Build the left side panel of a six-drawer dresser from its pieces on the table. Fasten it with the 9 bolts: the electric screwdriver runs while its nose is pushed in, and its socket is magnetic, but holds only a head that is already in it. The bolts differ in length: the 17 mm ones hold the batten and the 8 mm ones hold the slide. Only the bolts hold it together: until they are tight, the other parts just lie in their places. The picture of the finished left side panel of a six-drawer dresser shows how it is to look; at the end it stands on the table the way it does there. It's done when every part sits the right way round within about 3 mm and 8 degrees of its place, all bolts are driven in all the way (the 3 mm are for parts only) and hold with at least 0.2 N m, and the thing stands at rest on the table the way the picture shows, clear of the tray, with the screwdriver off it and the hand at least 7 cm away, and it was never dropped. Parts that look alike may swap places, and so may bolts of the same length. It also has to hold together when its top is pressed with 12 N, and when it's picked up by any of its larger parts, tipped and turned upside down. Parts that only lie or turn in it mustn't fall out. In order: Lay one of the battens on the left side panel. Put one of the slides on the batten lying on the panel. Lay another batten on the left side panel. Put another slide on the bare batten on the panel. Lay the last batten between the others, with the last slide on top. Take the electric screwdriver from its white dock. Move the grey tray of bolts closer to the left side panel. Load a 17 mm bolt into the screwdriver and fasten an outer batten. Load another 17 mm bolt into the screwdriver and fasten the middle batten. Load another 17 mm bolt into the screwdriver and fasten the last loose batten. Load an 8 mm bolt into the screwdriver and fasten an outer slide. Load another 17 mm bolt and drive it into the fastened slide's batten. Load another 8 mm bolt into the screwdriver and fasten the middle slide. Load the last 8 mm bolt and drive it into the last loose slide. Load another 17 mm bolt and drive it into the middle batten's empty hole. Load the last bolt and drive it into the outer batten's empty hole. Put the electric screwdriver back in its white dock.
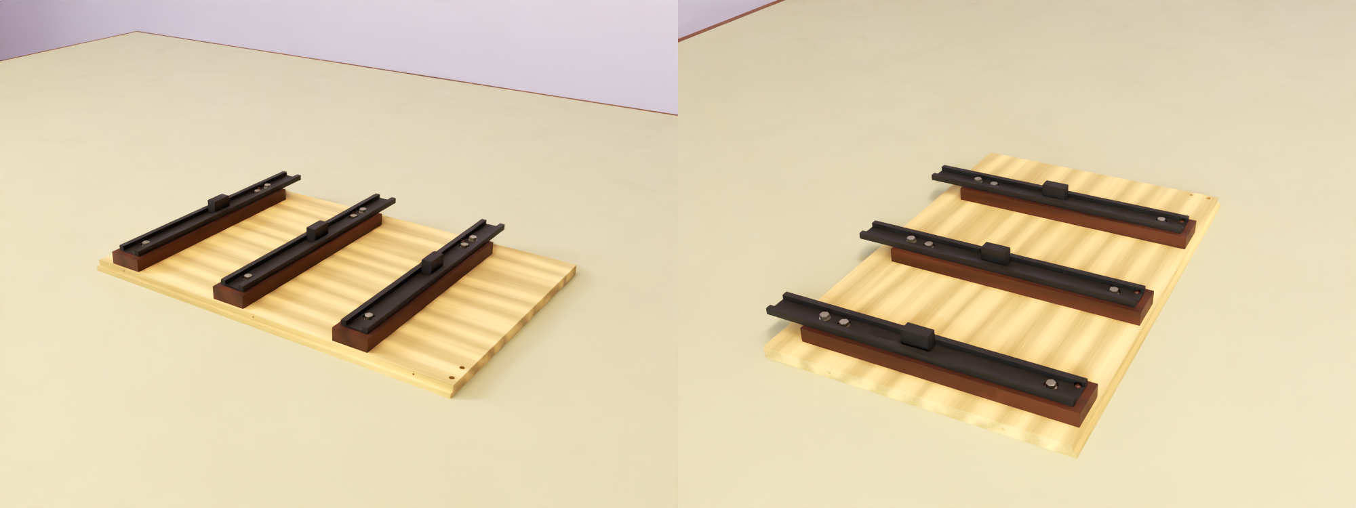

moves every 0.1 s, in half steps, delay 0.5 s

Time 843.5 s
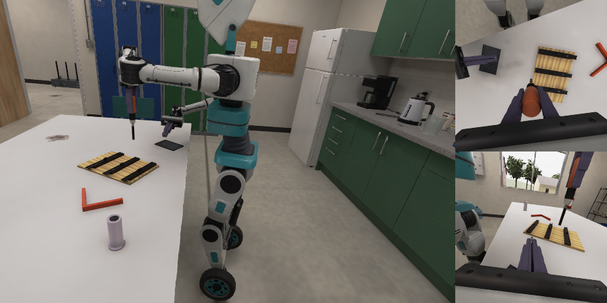C524 R421625563494527404400500506001e494582645 L391587532499600499494499400035e419530463

L555492557e506490549
L545498549
L534502537
L521504524
L512502514
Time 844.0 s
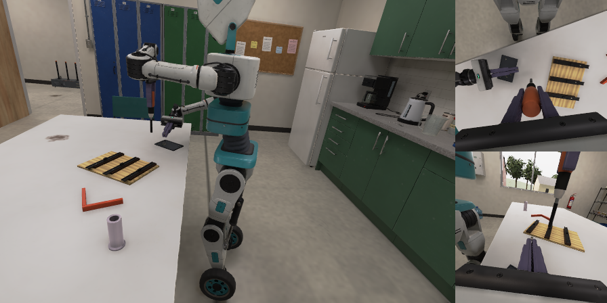C524 R421626563494527404400500506001e493582645 L408582552499600499494499400035e419527478

L506500506
hold
hold
hold
hold
